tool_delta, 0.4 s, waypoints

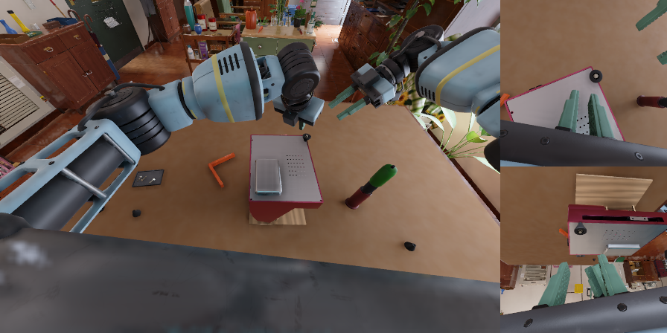R 264 296 442, -69 71 -9, 24 11 -96, 42. L 145 321 407, 29 87 39, 81 0 -59, 15. Base. Camera 604, 0 79 61, 100 0 0

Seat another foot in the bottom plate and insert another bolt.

R491546440504502443500 L431421492499484500500 B500500500
